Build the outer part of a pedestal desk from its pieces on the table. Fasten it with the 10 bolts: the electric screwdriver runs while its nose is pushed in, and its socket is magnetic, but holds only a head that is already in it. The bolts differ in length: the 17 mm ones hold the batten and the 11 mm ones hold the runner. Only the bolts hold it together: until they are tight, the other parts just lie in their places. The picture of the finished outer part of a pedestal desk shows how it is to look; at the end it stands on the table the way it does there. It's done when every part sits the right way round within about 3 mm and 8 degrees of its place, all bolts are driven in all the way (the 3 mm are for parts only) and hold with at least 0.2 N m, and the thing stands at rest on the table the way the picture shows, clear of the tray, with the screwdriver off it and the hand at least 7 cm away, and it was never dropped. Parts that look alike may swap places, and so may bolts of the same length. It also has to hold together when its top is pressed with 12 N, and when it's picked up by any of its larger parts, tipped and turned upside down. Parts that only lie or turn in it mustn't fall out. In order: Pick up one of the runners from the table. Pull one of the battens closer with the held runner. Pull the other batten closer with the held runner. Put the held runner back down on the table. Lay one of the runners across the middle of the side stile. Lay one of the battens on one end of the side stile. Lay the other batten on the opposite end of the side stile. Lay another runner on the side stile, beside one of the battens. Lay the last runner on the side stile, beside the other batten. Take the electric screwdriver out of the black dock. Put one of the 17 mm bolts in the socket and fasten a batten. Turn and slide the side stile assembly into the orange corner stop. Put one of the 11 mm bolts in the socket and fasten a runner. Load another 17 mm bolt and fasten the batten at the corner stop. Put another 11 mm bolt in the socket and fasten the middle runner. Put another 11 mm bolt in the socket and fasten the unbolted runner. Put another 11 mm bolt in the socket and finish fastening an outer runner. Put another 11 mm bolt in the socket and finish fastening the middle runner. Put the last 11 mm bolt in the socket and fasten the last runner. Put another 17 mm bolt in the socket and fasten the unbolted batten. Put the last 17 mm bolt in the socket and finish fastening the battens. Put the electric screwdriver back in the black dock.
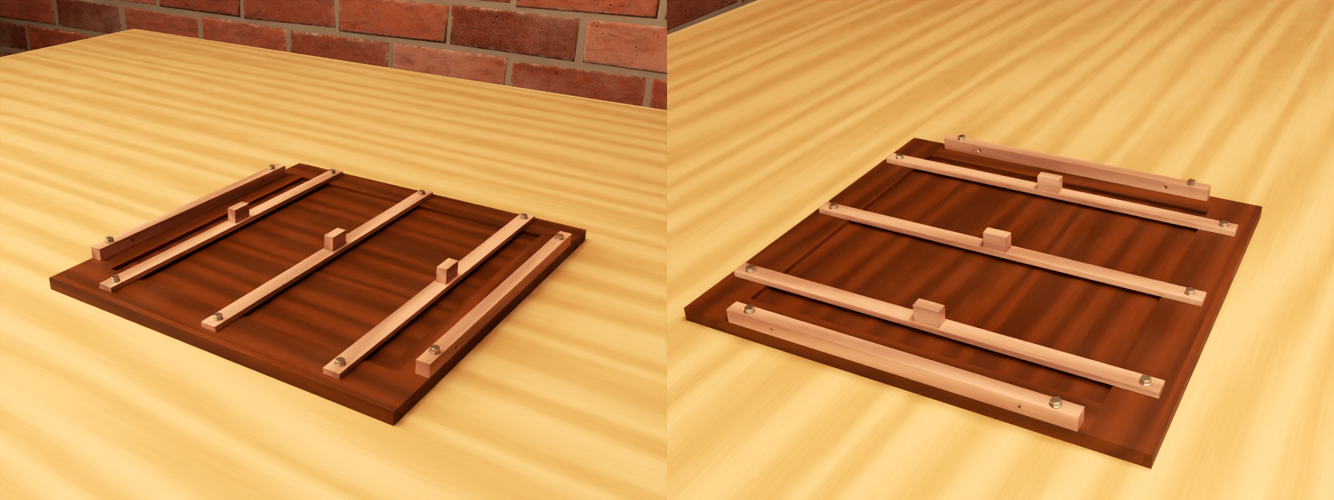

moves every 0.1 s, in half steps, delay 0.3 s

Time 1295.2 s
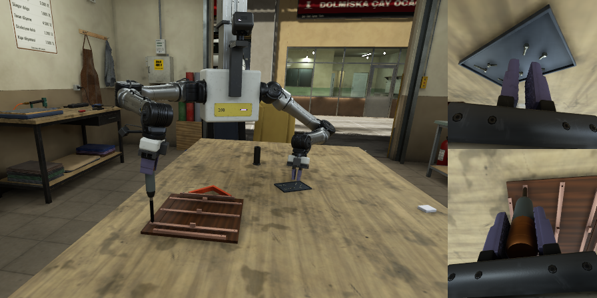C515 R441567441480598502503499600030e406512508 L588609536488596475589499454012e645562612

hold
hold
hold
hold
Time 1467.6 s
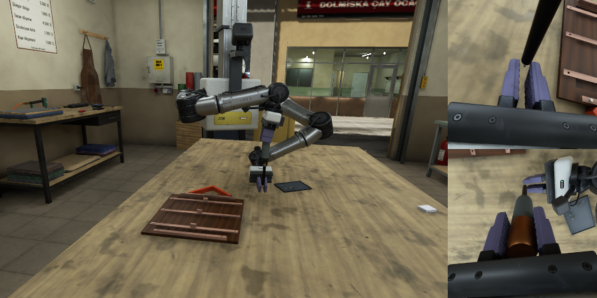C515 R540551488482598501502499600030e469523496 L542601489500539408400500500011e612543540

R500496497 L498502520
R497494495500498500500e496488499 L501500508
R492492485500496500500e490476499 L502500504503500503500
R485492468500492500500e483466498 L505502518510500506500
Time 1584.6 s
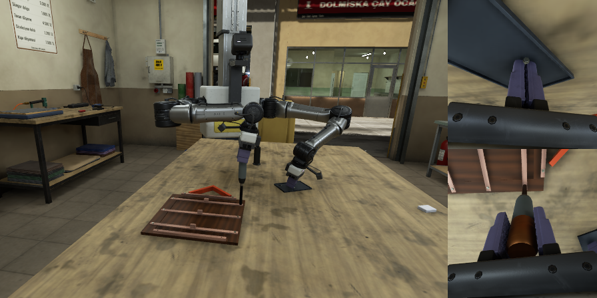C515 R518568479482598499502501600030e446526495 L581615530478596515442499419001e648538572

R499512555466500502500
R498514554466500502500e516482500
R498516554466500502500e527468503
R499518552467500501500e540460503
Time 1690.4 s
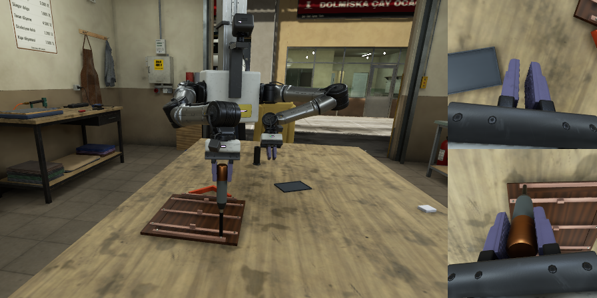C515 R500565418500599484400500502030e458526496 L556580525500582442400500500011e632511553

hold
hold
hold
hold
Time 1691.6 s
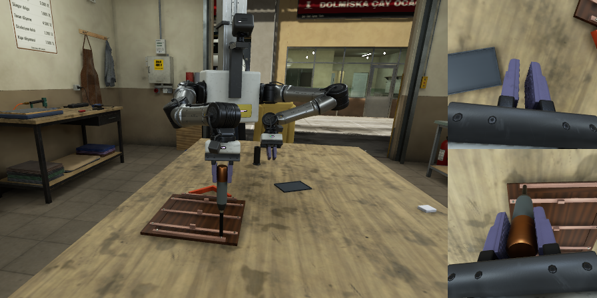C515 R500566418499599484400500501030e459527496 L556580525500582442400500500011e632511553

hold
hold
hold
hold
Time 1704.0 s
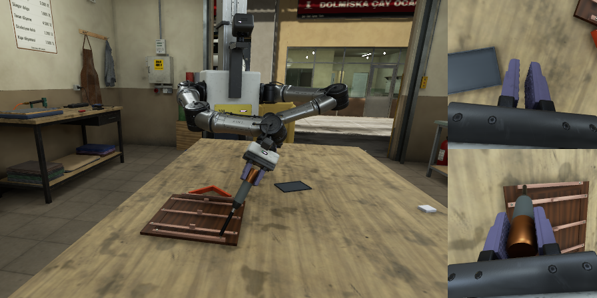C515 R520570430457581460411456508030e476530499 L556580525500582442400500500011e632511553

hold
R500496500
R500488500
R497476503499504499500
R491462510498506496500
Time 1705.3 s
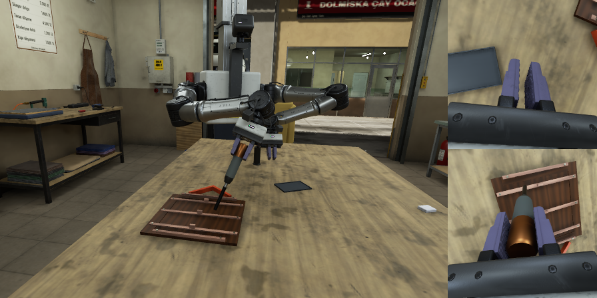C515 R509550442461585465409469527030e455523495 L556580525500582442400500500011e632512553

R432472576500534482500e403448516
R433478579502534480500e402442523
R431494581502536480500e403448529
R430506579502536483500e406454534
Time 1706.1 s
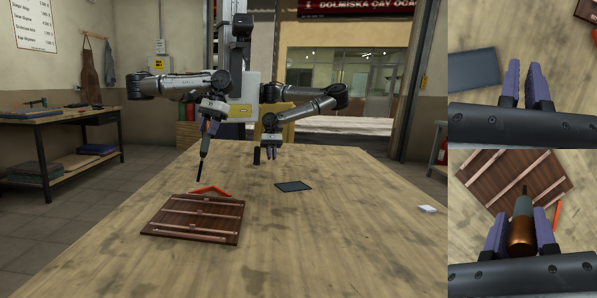C515 R482542474473594479426494566030e415502503 L556580525500582442400500500011e632511553

R442550566505532486500
R447554560505530488500
R452552551504526490500e443522543
R463548539504520493500
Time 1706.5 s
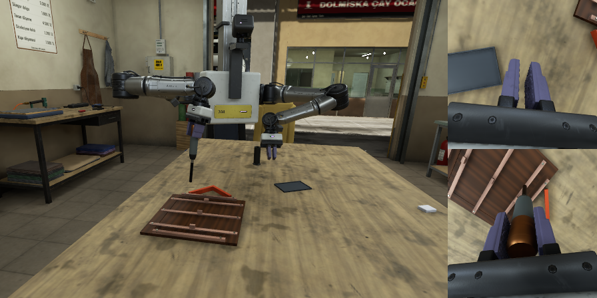C515 R469550488480597487443499582030e399506512 L556580525500582442400500500011e632511553

R472542529502516494500
R485532516
R495520509501504499500
hold
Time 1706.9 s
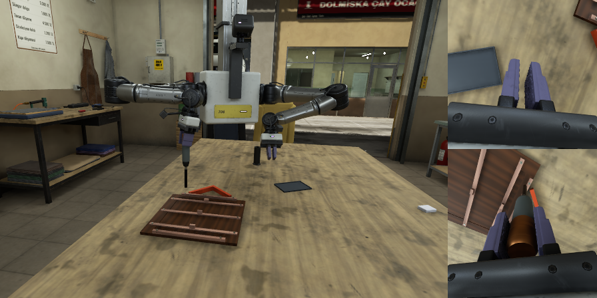C515 R461561497484598492456500590030e390510520 L556580525500582442400500500011e632511553

hold
hold
hold
hold
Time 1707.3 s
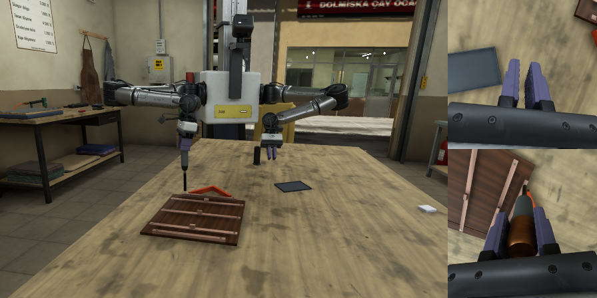C515 R460563498484599493458500591030e389511521 L556580525500582442400500500011e632511553

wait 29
R500500500
hold
R500502500
R500504500
R500506500
R500506500
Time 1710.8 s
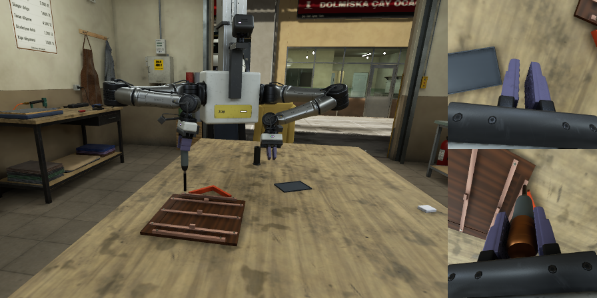C515 R460564498484599493458500591030e389512521 L556580525500582442400500500011e632511553

R500506500
R500506500
R500506500
R500506500
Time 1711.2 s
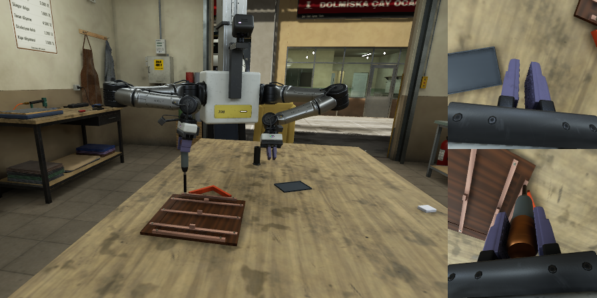C515 R461565498484599493458500591030e389512520 L556580525500582442400500500011e632511553

R500498500
hold
hold
hold
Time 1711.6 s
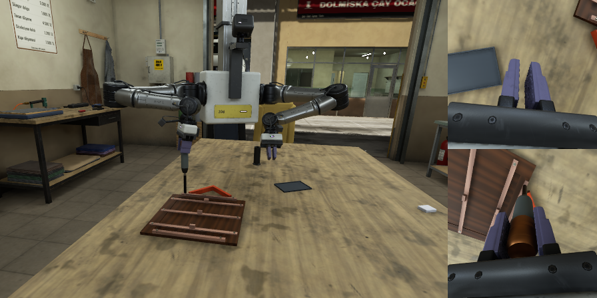C515 R461566498484599493458500591030e389513520 L556580525500582442400500500011e632511553

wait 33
R501502501
R501504501
R501508501
R500510503
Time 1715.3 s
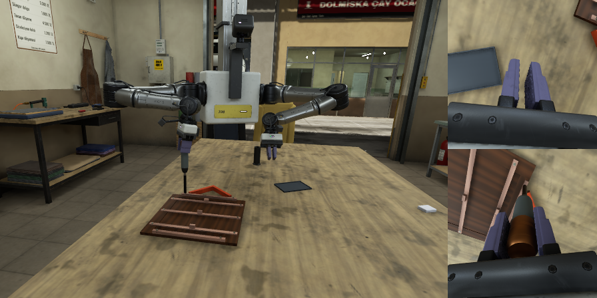C515 R461566498484598493458500591030e389513520 L556580525500582442400500500011e632511553

hold
R499508501
R500510500
R501510501
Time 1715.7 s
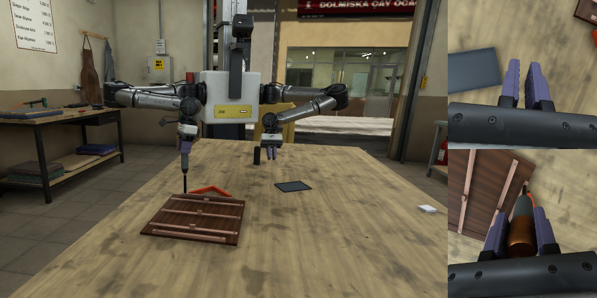C515 R461566498484598493458500591030e389513520 L556580525500582442400500500011e632511553

hold
hold
hold
hold
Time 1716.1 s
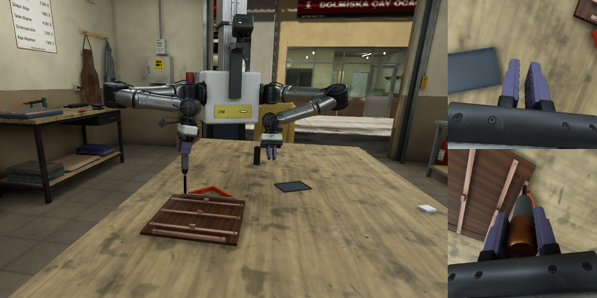C515 R461567498484598493456500590030e389513520 L556580525500582442400500500011e632511553

hold
hold
hold
R499508501
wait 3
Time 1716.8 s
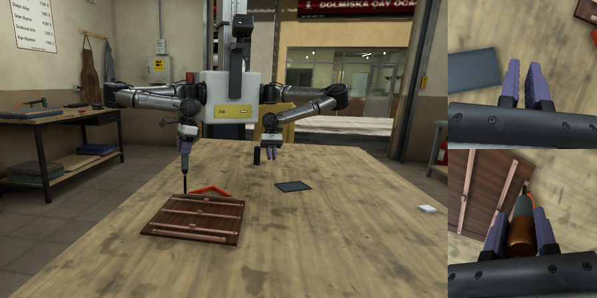C515 R461567498484598493458500591030e389513520 L556580525500582442400500500011e632511553

hold
hold
hold
hold
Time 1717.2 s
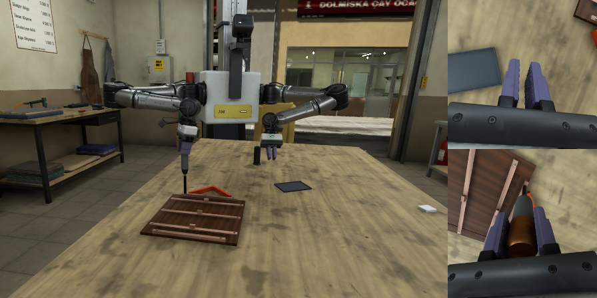C515 R461567498484598493458500591030e389513520 L556580525500582442400500500011e632511553

hold
hold
hold
Re496586510
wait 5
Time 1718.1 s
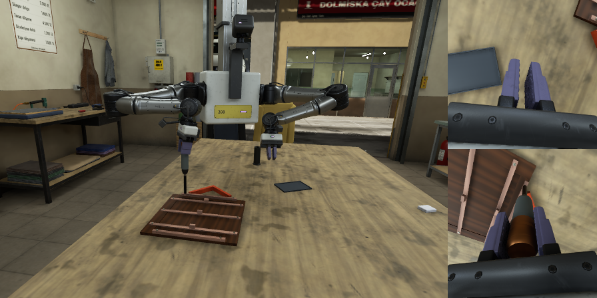C515 R461567498484598493458500591030e389524521 L556580525500582442400500500011e632511553

hold
hold
hold
hold
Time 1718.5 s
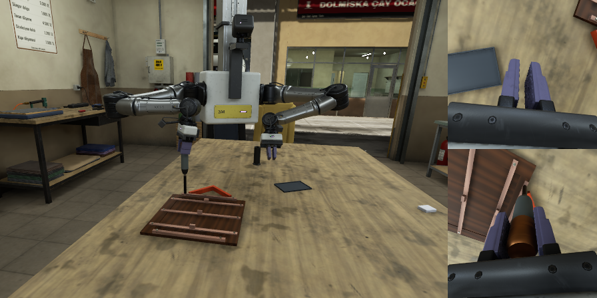C515 R461567498484598493458500591030e389524521 L556580525500582442400500500011e632511553

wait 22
R501504501
R503500497503500500500
R506498487510500504500
R514500469522500509500
R522506458531500514500e554500454
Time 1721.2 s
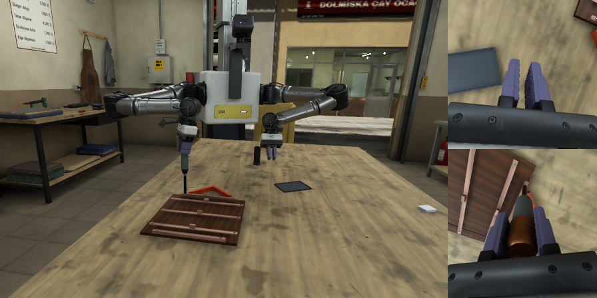C515 R461567498484598493458499591030e389524521 L556580525500582442400500500011e632511553

R525510453532500515500e565486448
R527514452532500515500e569474449
R525516453532500515500e573470450
R524520455532500515500e575470454
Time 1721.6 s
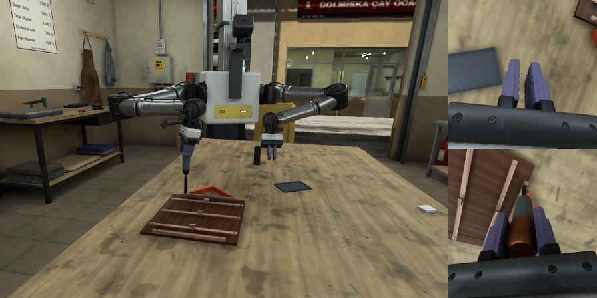C515 R465567490476596511459479589030e399523513 L556580525500582442400500500011e632511553

R524522455533500514500e581474457
R518514465526500513500e569474467
R510496480e540474482
R502486491504500501500
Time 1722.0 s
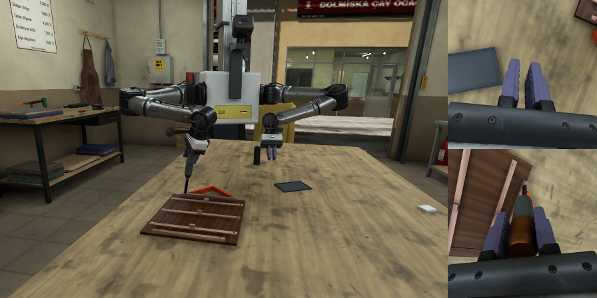C515 R469571480465588534463454581030e415517503 L556580525500582442400500500011e632511553

R497488497
hold
hold
hold
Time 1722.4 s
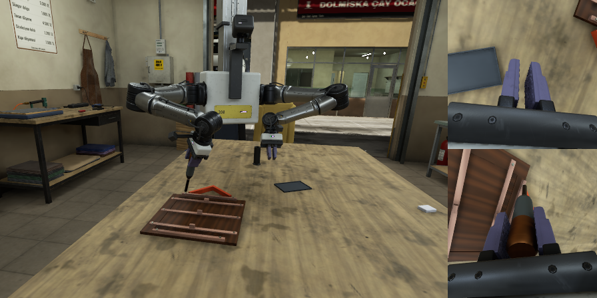C515 R470570477463584539464448578030e420514501 L556580525500582442400500500011e632511553

R501498499
hold
hold
hold
hold
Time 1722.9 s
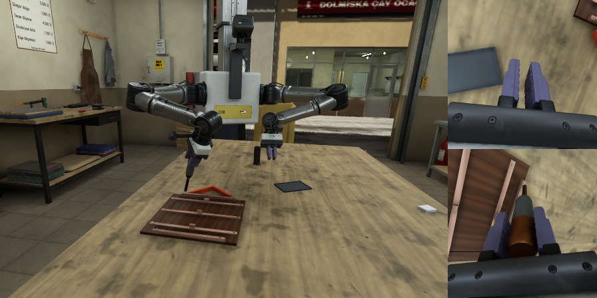C515 R471570477463584539464448578030e420514501 L556580525500582442400500500011e632511553

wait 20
R500496500
R500490500499502501500e501484499
R503478500499504501500e503470500
R510460501496510502500e507450498
R516446500492516503500e510440501
R526426501488522505500e516422503
R530414505486528507500e516424506
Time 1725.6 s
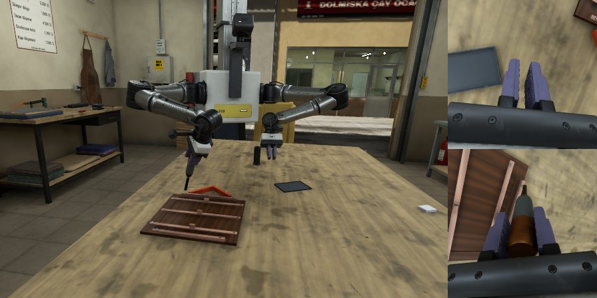C515 R471567477463585539466449579030e420508501 L556580525500582442400500500011e632511552

R539398508483532507500
R542400507483536507500
R546404509483538507500e522444509
R547408510483540507500
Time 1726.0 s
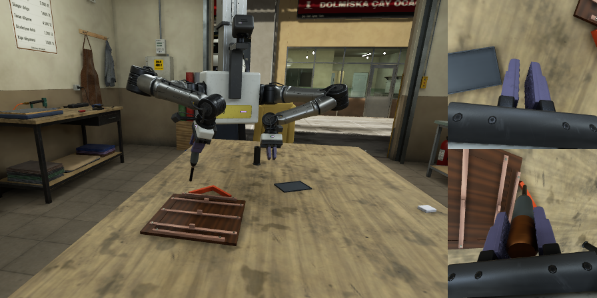C515 R476552478467587537482456588030e423493502 L556580525500582442400500500011e632511553

R552410511482542508500
R556410512482546508500e533442511
R560412513481550507500
R562418512481554507500
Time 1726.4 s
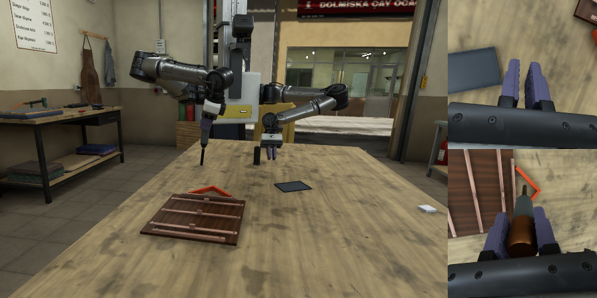C515 R486532480472590534510468594030e428482503 L556580525500582442400500500011e632511553

R566426510481558507500e544446517
R570434511481564507500
R577442512479568506500
R579454514480572504500e551452521
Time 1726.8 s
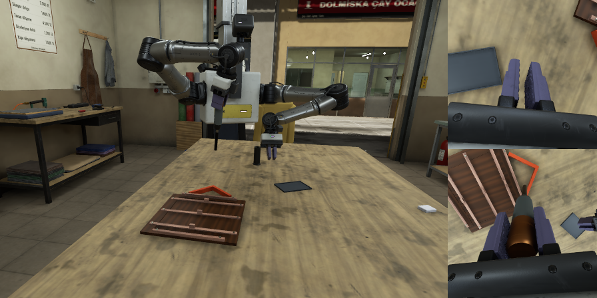C515 R498515483479593530545482588030e436470506 L556580525500582442400500500011e632511553

R579468516482576503500e548464518
R575482518483576504500
R568494517487566502500
R556498512490552502500
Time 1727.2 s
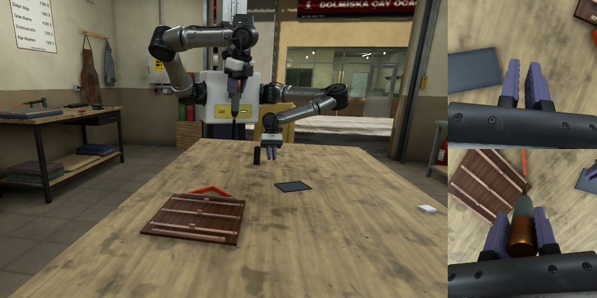C515 R514504486489596524582495557030e447461510 L556580525500582442400500500011e632511553

R539502508494536500500
R523502504496524499500
hold
hold
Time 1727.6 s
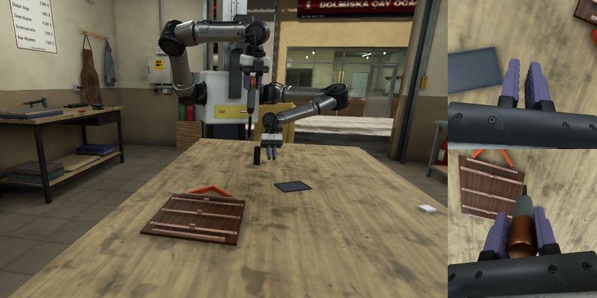C515 R528503489496598519599501517030e454458512 L556580525500582442400500500011e632511553

hold
hold
R500500500
hold
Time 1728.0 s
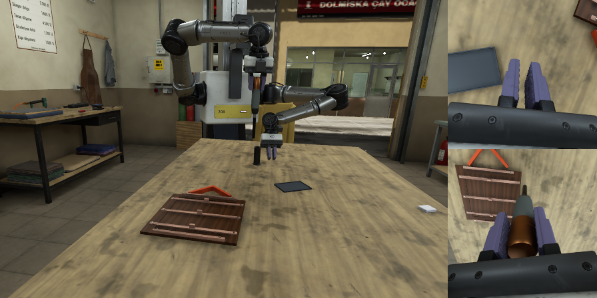C515 R529503489498598518600500510030e455457512 L556580525500582442400500500011e632511553

B499498505
B498496512
R500498500 B497492521
B495489529
B493486537
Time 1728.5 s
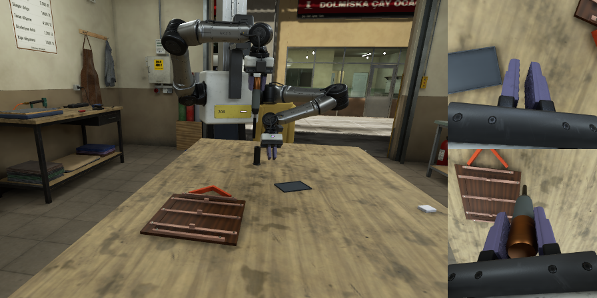C515 R530503490498598518599500511030e455457512 L557580526501582442400500499011e632511555

B491484544
B489481552
B486478558
B484475564
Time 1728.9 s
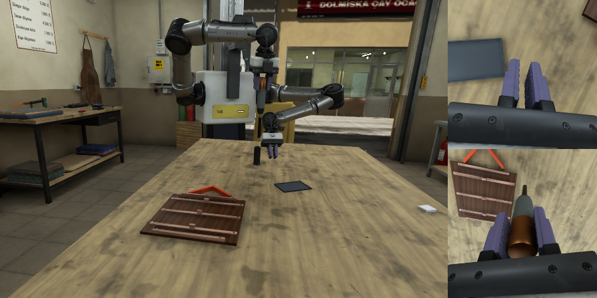C515 R537503494496598518598500521030e460457508 L560580533506582443401500489011e632511568

B481474570
B478473575
B474472579
B471472582
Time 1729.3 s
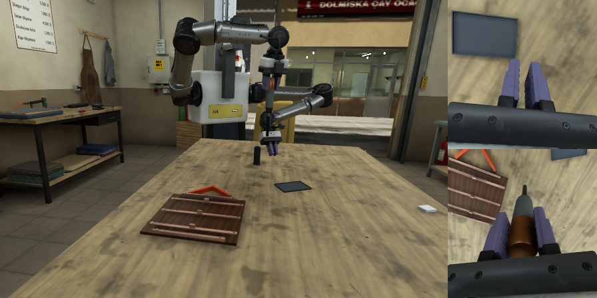C515 R546503504493598517592500539030e468457504 L562580546517582445404500471011e626511595

B469472585
B467473586
B464476588
B462478588
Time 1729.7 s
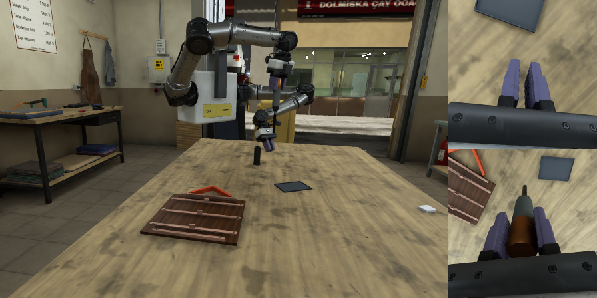C515 R555503523489598515581500559030e479457505 L560580568529582450414500450011e612511630

B461480587
B461483585
B462486582
B463489580
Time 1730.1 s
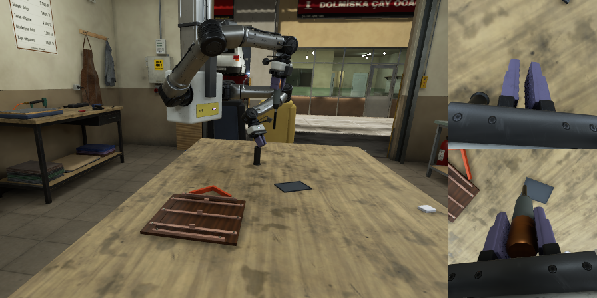C515 R559503550486598511563500577030e490457513 L552580595541582459429500429011e587511667

B465492576
B468495571
B470497565
B473498560
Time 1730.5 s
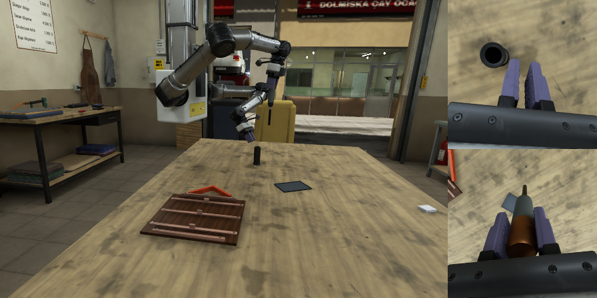C515 R557503578484598508544500590030e498457527 L540580620549582469447500415011e557511699

B477499553
B481500546
B484501539
B487502531
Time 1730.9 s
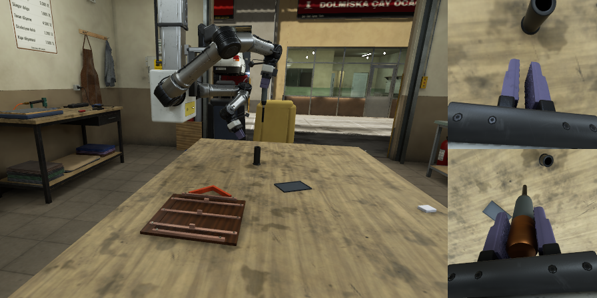C515 R552504601483598505527500596030e503457540 L528580640554582478463500407011e531511720

B491501523
B494500514
hold
hold
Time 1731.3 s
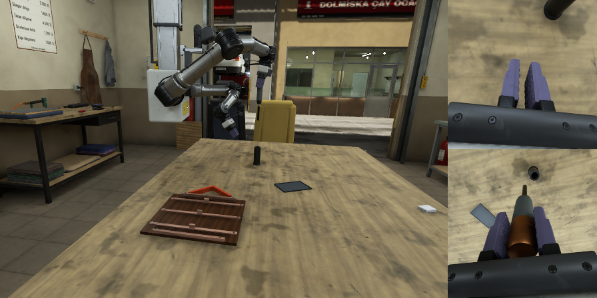C515 R548504614482598503518500598030e505457549 L521580650555582484472500404011e516511730

hold
hold
hold
hold
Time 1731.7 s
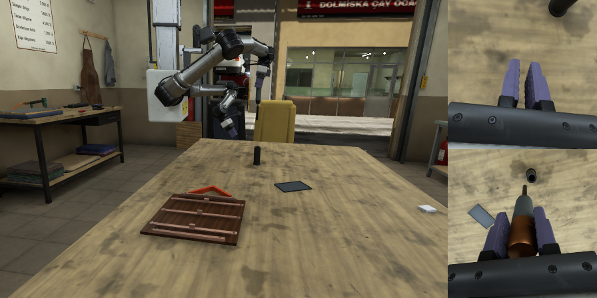C515 R548503615482598503517500598030e505457549 L521580651556582484473500404011e515511731

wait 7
R500502500
R501508501
R501518501
R500530500
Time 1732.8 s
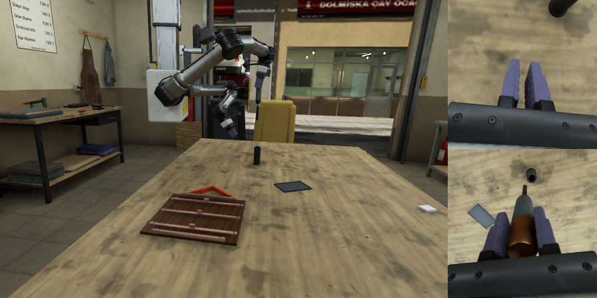C515 R548503615482598503517500598030e506458549 L520580651556582484473500404011e515511731

R500544500
R501558501
R504566501e514522499
R503572503
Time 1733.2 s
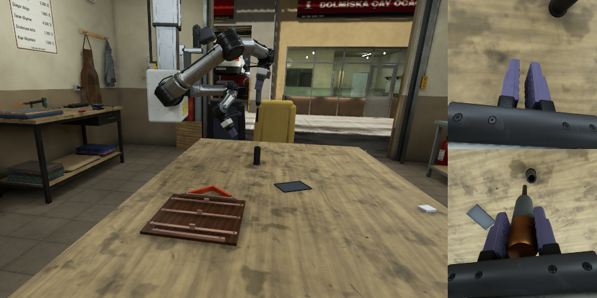C515 R548508615482598503517500598030e507460548 L520580651556582484473500404011e515511731

R503572503500498500500
R503574503
R501568501e516526503
R500556500
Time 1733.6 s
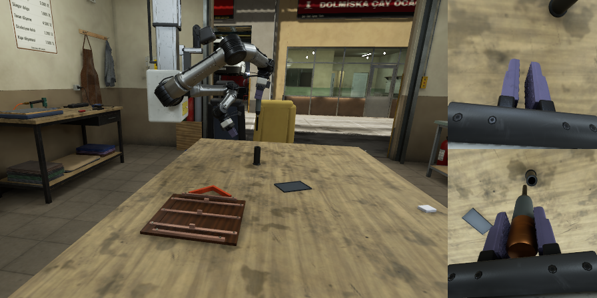C515 R548523616482598503517500599030e511466548 L520580651556582484473500404011e515511731

R500540500
R501528499
R503514500
R503506500
